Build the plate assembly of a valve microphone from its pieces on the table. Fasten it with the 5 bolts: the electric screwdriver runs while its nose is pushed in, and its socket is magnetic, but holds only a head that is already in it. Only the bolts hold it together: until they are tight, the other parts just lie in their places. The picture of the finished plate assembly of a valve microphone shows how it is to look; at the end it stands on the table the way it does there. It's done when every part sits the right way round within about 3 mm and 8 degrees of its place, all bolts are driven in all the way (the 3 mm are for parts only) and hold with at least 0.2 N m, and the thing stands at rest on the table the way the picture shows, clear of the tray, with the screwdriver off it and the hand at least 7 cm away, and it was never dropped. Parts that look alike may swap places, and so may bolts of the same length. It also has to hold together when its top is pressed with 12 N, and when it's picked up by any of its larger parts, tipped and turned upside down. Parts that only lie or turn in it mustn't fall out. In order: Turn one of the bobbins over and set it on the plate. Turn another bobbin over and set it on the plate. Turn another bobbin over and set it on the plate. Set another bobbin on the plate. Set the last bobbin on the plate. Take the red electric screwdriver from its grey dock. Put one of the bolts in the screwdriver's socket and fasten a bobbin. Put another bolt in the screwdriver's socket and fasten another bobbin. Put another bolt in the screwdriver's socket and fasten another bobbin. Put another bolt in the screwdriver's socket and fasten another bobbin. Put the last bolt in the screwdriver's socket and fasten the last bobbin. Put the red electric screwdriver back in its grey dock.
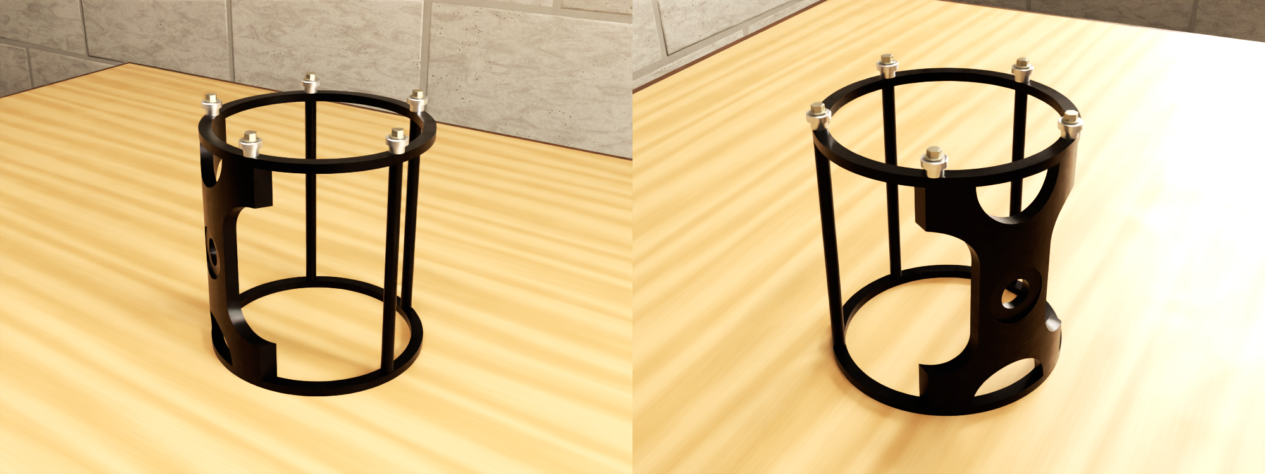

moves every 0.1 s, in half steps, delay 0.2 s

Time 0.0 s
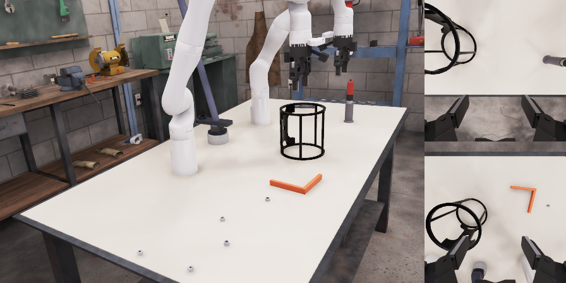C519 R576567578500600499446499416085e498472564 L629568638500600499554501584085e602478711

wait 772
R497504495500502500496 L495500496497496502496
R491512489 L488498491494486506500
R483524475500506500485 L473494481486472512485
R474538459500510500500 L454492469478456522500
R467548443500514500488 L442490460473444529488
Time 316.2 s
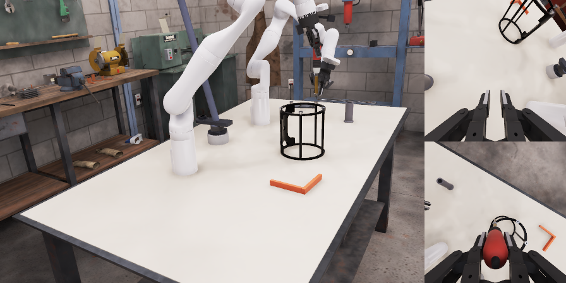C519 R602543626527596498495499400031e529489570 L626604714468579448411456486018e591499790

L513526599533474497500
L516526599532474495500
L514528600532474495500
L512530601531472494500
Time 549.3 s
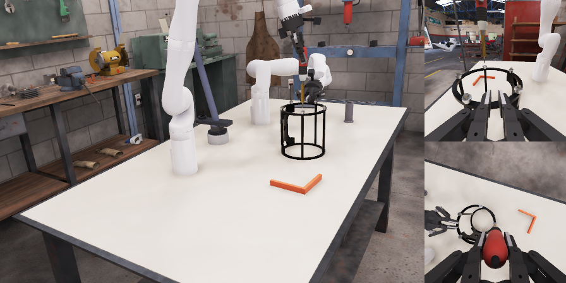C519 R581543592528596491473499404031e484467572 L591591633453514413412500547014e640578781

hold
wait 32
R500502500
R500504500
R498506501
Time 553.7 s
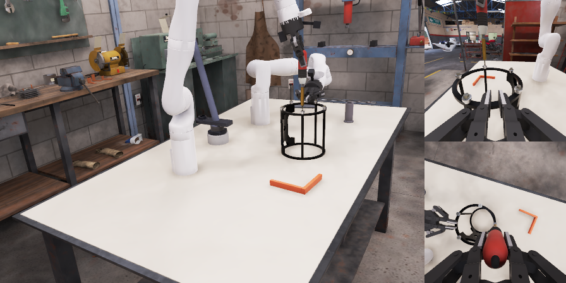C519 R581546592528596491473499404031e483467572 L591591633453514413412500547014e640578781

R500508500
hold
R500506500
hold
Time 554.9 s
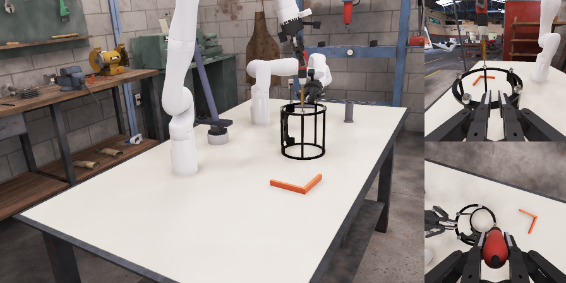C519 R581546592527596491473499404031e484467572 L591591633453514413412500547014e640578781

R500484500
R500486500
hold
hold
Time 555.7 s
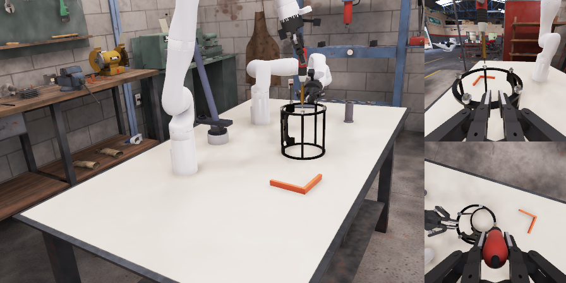C519 R581544592528596491473499404031e484467572 L591591633453514413412500547014e640578781

hold
hold
hold
hold
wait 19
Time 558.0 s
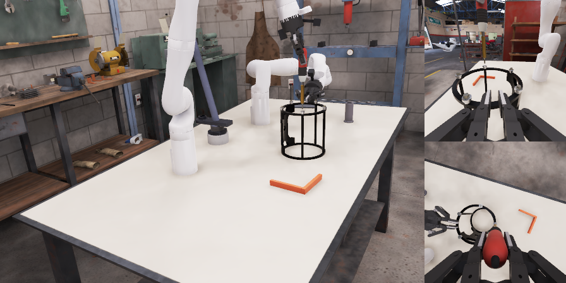C519 R581544592527596491473499404031e484467572 L591591633453514413412500547014e640578781

hold
hold
hold
hold
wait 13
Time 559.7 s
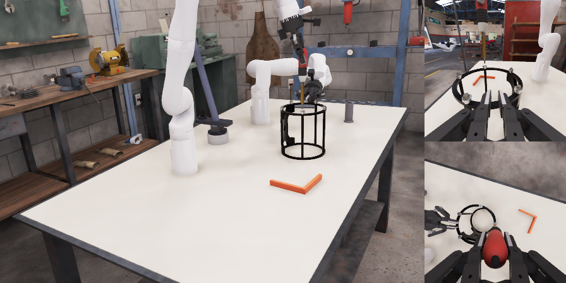C519 R581544592527596491473499404031e484467572 L591591633453514413412500547014e640578781

hold
hold
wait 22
R500502500
R500504500
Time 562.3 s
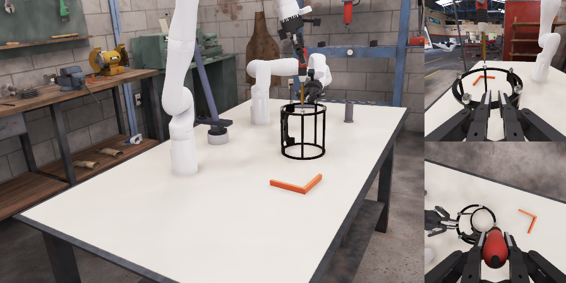C519 R581544592527596491473499404031e484467572 L591591633453514413412500547014e640578781

R500504500
R500504500
R500504500
R500504500
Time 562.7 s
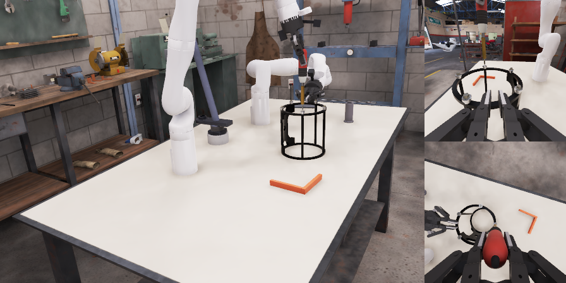C519 R581545592528596491473499404031e484467572 L591591633453514413412500547014e640578781

R500504500
R500506500
R500504500
hold
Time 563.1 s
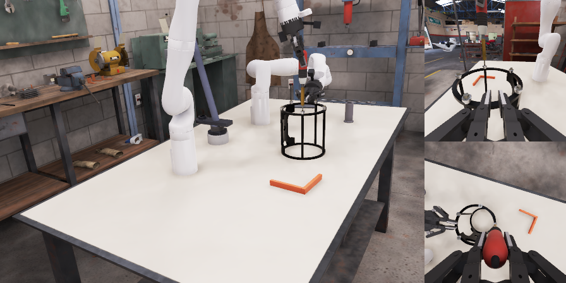C519 R581546592527596491473499404031e484467572 L591591633453514413412500547014e640578781

hold
R500498500
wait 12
R500500500
R500504500
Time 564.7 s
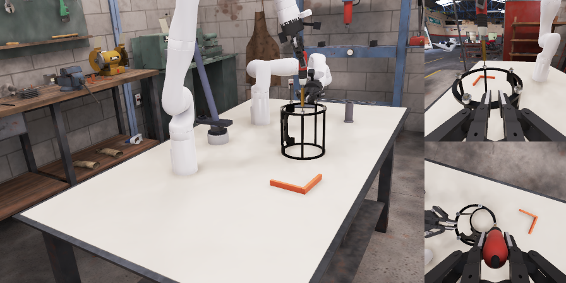C519 R581547592528596491473499404031e484467572 L591591633453514413412500547014e640578781

R500506500
R500506500
R498506501
R498506501
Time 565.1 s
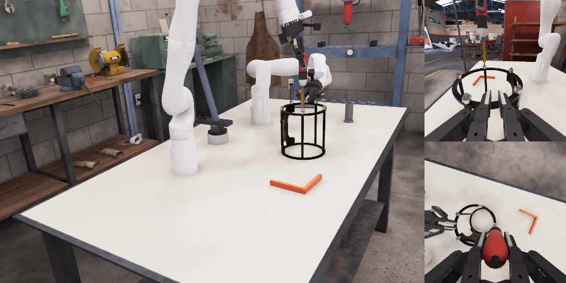C519 R581548592528596491473499404031e484468572 L591591633453514413412500547014e640578781

R500506500
R500504500
R500506500
R500506500
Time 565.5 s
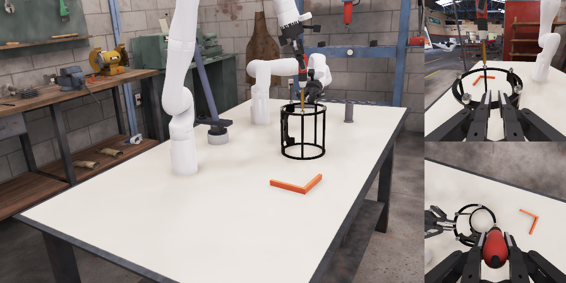C519 R581549592527596491473499404031e484468572 L591591633453514413412500547014e640578781

R500506500
hold
hold
hold
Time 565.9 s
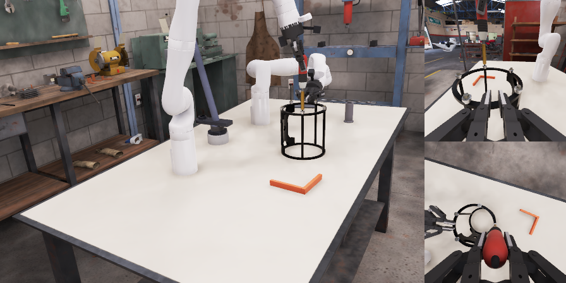C519 R581550592527596491473499404031e484468572 L591591633453514413412500547014e640578781

hold
hold
hold
hold
hold
hold
hold
R500506500
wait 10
R499508498
R499510498
R500512500
R500514500
R500514500
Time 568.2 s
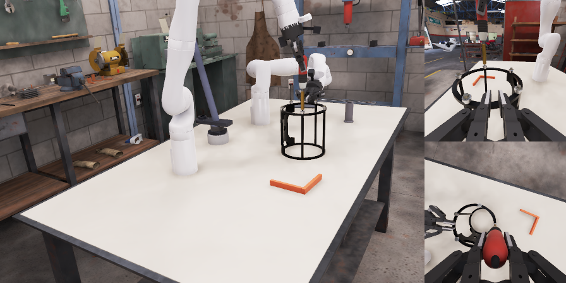C519 R581550592527596491473499404031e484468572 L591591633453514413412500547014e640578781

R499514498
R499514498
hold
hold
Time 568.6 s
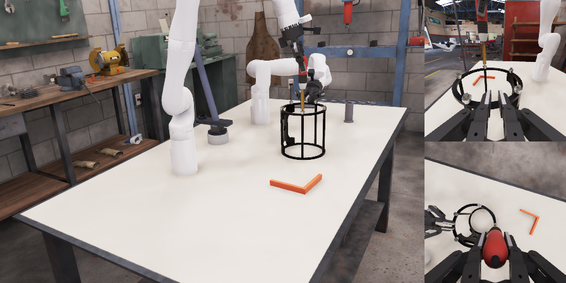C519 R581551592527596491473499404031e484468572 L591591633453514413412500547014e640578781

hold
hold
R500514500
hold
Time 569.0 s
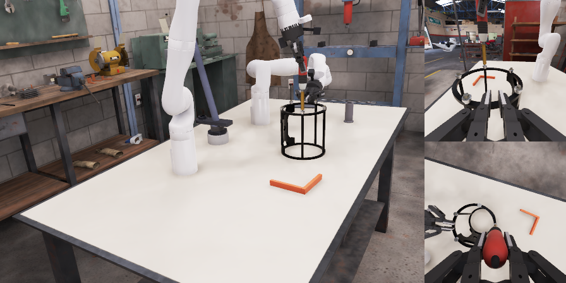C519 R581551592528596491473499404031e484468572 L591591633453514413412500547014e640578781

R500514500
R499514498
R499516498
hold
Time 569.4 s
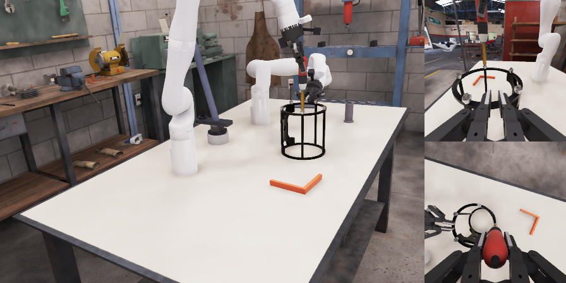C519 R581551592527596491473499404031e484468572 L591591633453514413412500547014e640578781

hold
hold
R500516500
hold
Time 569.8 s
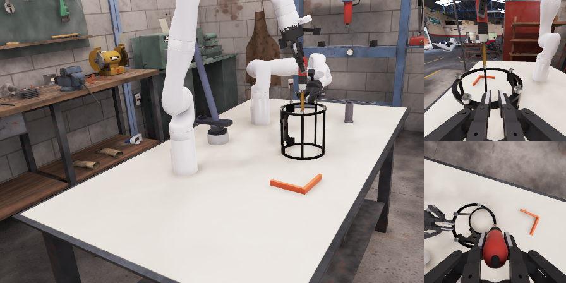C519 R581552592528596491473499404031e484468572 L591591633453514413412500547014e640578781

R500516500
hold
R499516498
hold
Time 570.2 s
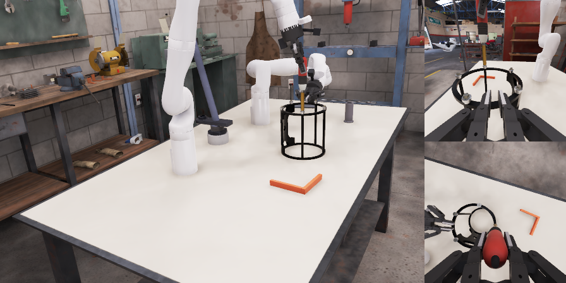C519 R581552592528596491473499404031e484468572 L591591633453514413412500547014e640578781

R499518498
hold
hold
hold
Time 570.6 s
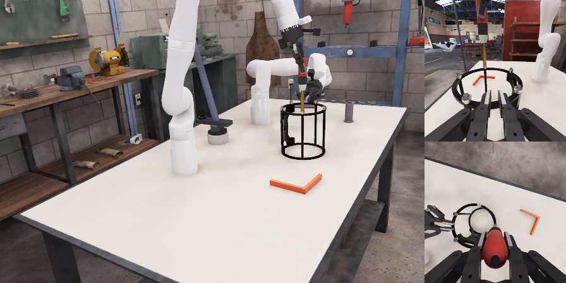C519 R581552592528596491473499404031e484468572 L591591633453514413412500547014e640578781

hold
hold
R500516500
R500518500
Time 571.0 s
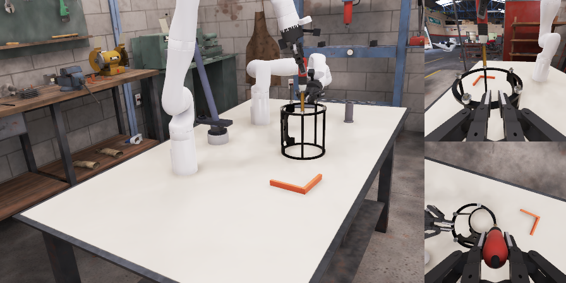C519 R581552592528596491473499404031e484468572 L591591633453514413412500547014e640578781

hold
hold
hold
hold
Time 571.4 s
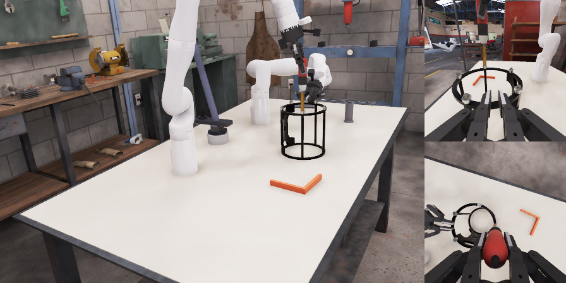C519 R581552592528596491473499404031e484468572 L591591633453514413412500547014e640578781

hold
hold
hold
R499518498
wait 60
R500512500
R500506500
R500492500
R502480503
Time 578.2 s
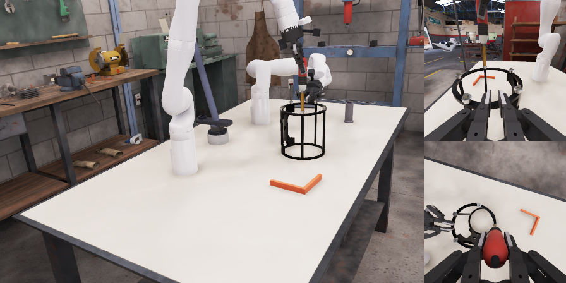C519 R581552592528596491473499404031e484468572 L591591633453514413412500547014e640578781

R505470513500496500500
R514460529500492500500
R522468550500488500500
R532480563500484500500
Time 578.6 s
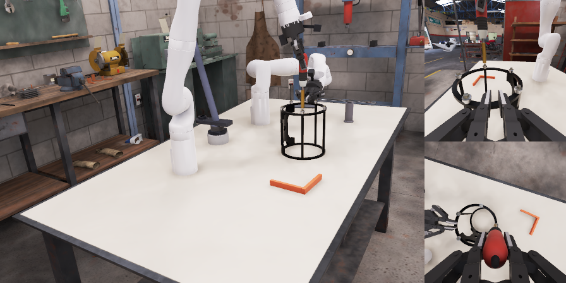C519 R582546595528596492476499403031e486468572 L591591633453514413412500547014e640578781

R537484576500478500500
R542490580500478500500
R544490583500478500500
R542490580500478500500
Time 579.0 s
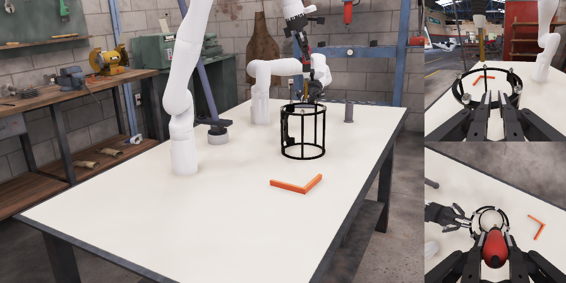C519 R590543611528596496490499401031e499472573 L591591633453515413412500547014e640578781

R537490571501480497500
R527494558501484497500
R516494539502488499500
R510496522500494500500
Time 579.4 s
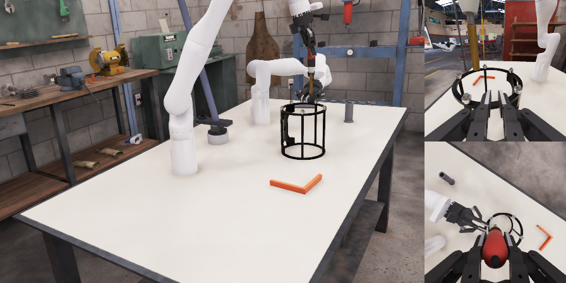C519 R597541626528596500504499400031e512477578 L591591633453515413412500547014e640578781

hold
hold
R499498498
hold
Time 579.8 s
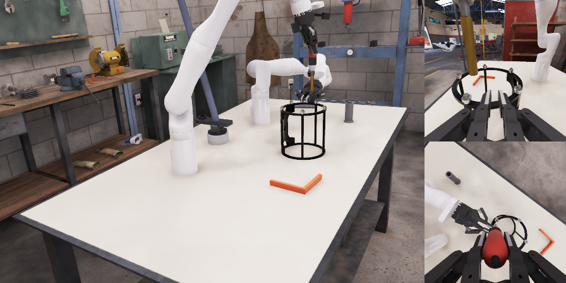C519 R598541629528596501507499400031e514478579 L591591633453514413412500547014e640578781

hold
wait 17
L496504500
L498498504502502499503
L503492512
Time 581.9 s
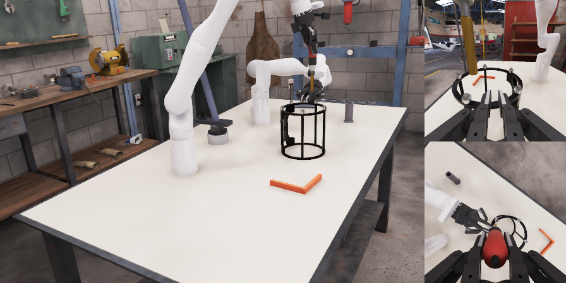C519 R598541629528596501507499400031e514478579 L591591633453515413412500547014e640578781

L511484524499500498510
L523480540
L529476550500504500509
L530466545500508500500
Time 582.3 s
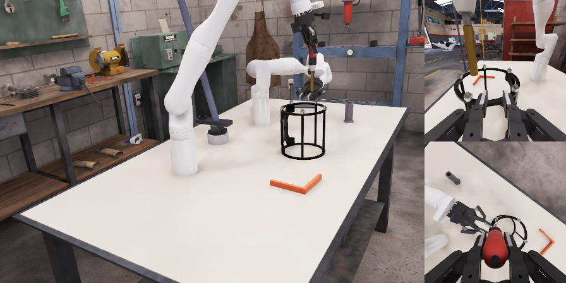C519 R598541629528596501507499400031e514478579 L593588638453515413412500548026e636577786

L529454530501512502509e495496507
L526442506499518503500
L521432488498522504505
L519426480496524505500
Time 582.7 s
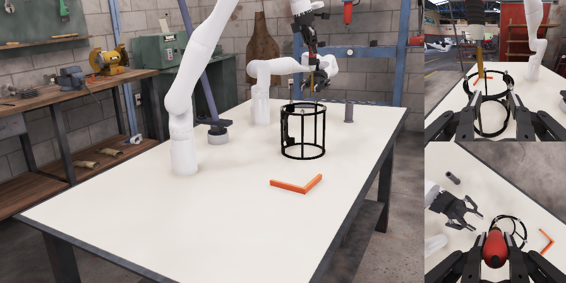C519 R598541629528596501507499400031e514478579 L600578645446515417416499554046e634576789

L520424479494524506500
R500498500 L519424477494524506500
L518426478492524507500
L518430478491522508500
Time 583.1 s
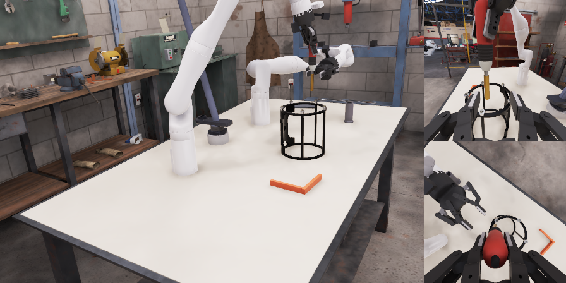C519 R598541629528596501507499400031e514478579 L604563641433510427426499568053e644571775

L519436480491520508505
L515450482492516507500
L510468485494512506500
L504490491495508503500
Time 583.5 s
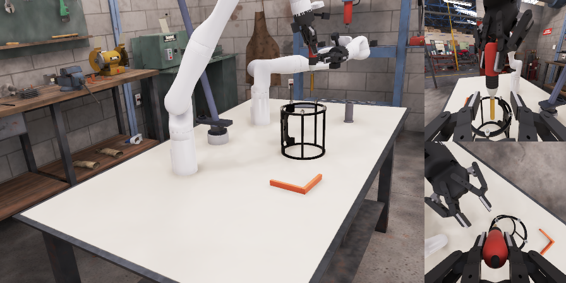C519 R598541629528596501507499400031e514478579 L608550637423503436436500577053e651569761

L501502497498504501497
L502504499
hold
L499500498
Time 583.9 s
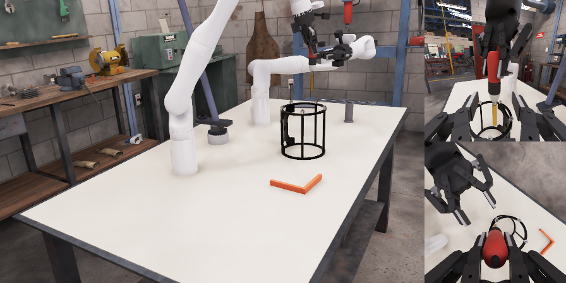C519 R598541629528596501507499400031e514478579 L609549636421501439439500579054e652570758

hold
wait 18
L497502499
L493504495
L486506487500500500503
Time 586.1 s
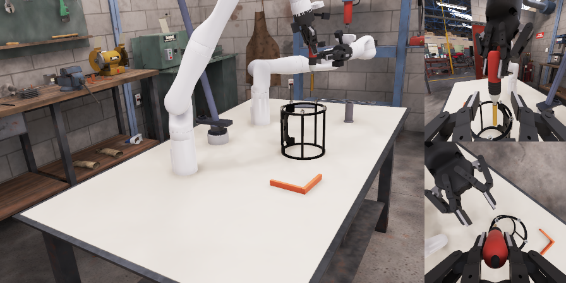C519 R598541629528596501507499400031e514478579 L609549636421501439439500579054e652570758

L477506481
L473506477500500500496
L474504478
L475502480500500500490
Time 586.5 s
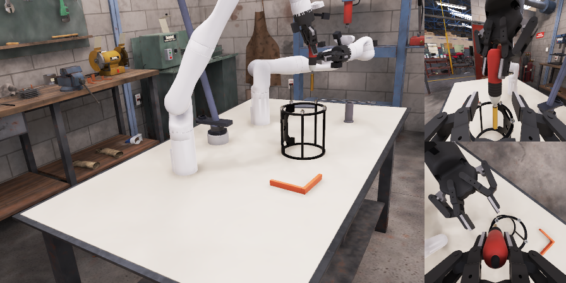C519 R598541629528596501507499400031e514478579 L605550633420501439439500580058e653571755

L473502481
L477502483
L483500487
L491500492
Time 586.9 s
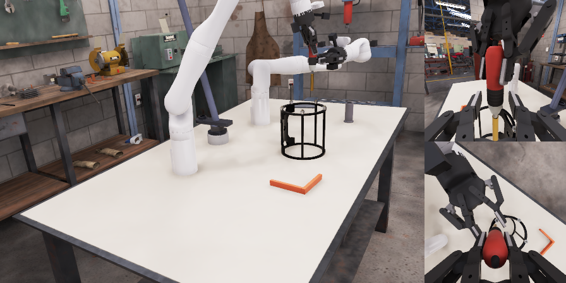C519 R598541629528596501507499400031e514478579 L599550628420501440440500580047e654570752

hold
L500500500500500500503
L500500500498500501460
L500500500498500501460
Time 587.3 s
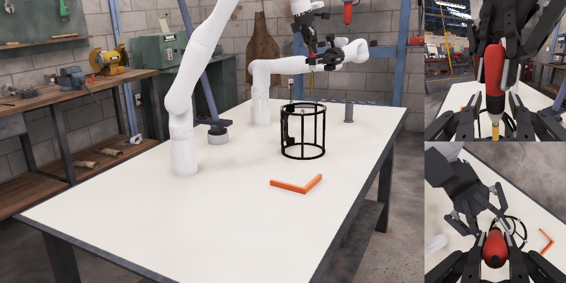C519 R598541629528596501507499400031e514478579 L597550627420501440440500580047e654570751

L498500501500500500460
L500498500500500500460
L500500500500500500490
R500500500 L500500500500500500490
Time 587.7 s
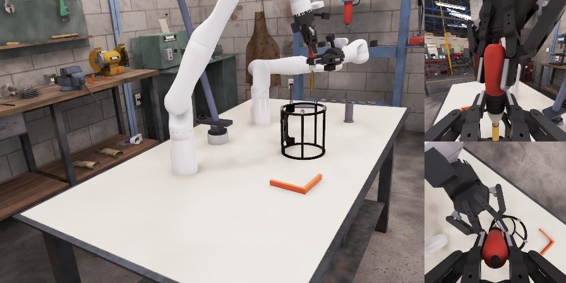C519 R598541629528596501507499400031e514478579 L597550627420500440440500580030e654571751

L500500500500500500490
hold
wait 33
R500500500500500500525
hold
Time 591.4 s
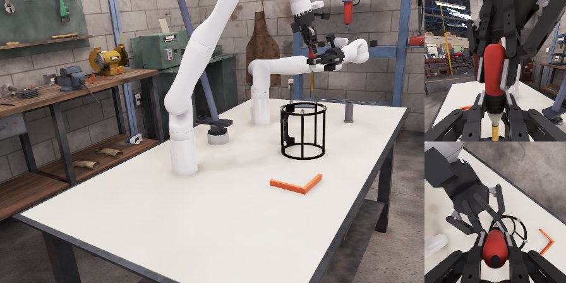C519 R598541629528596501507499400031e514478579 L597550627420500440440500580030e654571751

hold
hold
hold
R495498499
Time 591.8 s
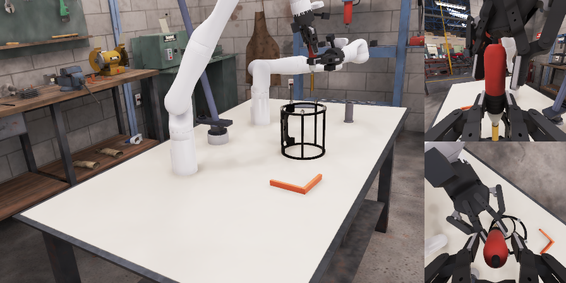C519 R598541629528596501507499400056e514478579 L597551627420500440440500580030e654571751

R486498499
R467496498
R451496496 L500500500500498500500
R438494497 L507502508501496497500
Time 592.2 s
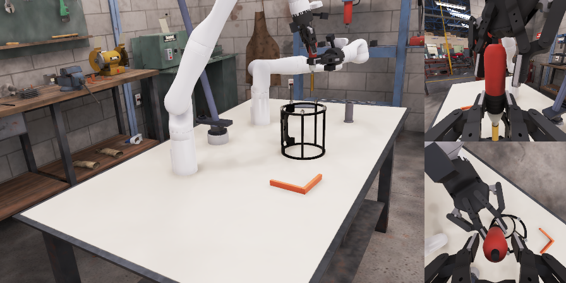C519 R595541629528596501507499400056e511476578 L597550627420500440440500580030e654571751

R429494497 L514506517500494496500
R426490496 L531512533500488493500
R426490492 L543520547501480490500
R432490493 L555524559500474488500
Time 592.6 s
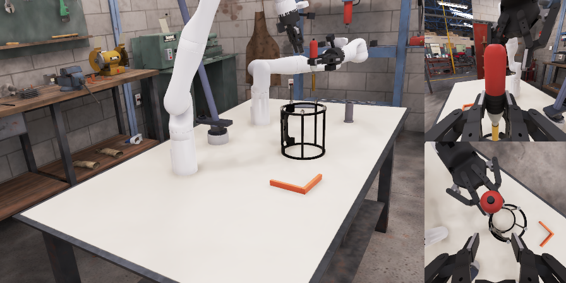C519 R580539628529596501507499400056e496470576 L601552631424503436436502577030e652570758

R440490496 L556526565500474488500
R454494496 L561526569497474488500
R469498499 L561524569496474489500
R486500499 L558526568495472491500e431530588
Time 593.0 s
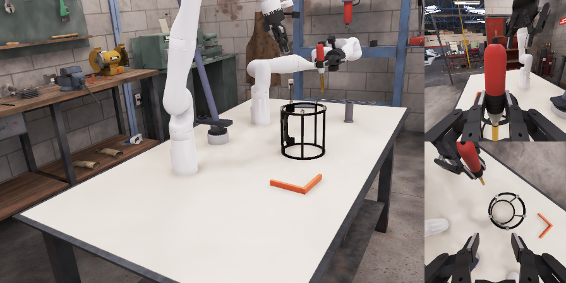C519 R567537627529596501507499400056e481467577 L613558644438508422422509562030e641570780

R495500499 L559526570495472491500
L561524569493472492500
L564522567492472493500
L561524566490474494500
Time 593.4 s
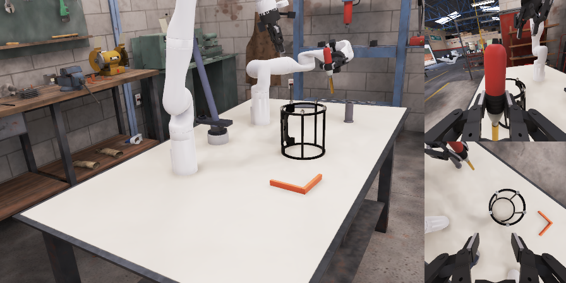C519 R565537627529596501507499400056e479466577 L626563660457508410412517544030e625578799

L561526569491476496500
L561526569494482501500
L562526568497486506500e460538519
L560526567500494512500
